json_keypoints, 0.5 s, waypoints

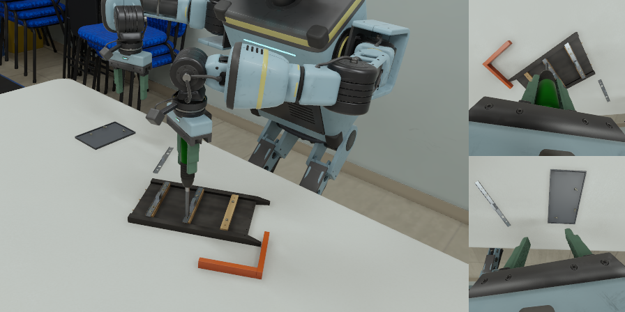R 395 -304 902, -1 0 -100, 27 -96 0, 70. L 594 107 928, 0 0 -100, -33 -94 0, 31. Base. Camera 1243 707 1461, -70 -51 -50, -63 77 8
{"right": {"points": [395.9, -303.2, 1022.1, 382.5, -260.3, 902.1, 407.1, -346.9, 902.2]}, "left": {"points": [594.6, 107.1, 1047.5, 585.7, 83.1, 927.5, 602.5, 131.4, 927.5]}, "base": [0.0, 0.0, 0.000]}

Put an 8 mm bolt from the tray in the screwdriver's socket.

{"right": {"points": [395.7, -303.2, 1022.2, 382.4, -260.4, 902.2, 406.9, -347.0, 902.3]}, "left": {"points": [594.3, 107.0, 1048.5, 590.7, 97.8, 928.5, 597.3, 116.7, 928.5]}}
